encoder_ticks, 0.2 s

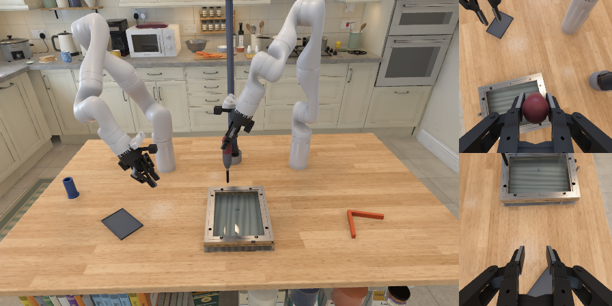R joints -54 28 -47 114 -12 51 105, 410 -297 191, 1 50 -87, 100 -4 -1, 36. L joints 41 11 5 103 -30 58 -98, 328 -24 290, -9 -43 -90, -97 23 -1, 34. Camera 1246 -21 798, -86 1 -52, 2 100 -2
1433,2366,1509,3344,1909,2631,3244,36,2516,2179,2110,3222,1712,2709,932,34

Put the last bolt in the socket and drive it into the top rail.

1546,2277,1558,3300,2003,2677,3103,36,2476,2147,2117,3275,1709,2728,1015,0
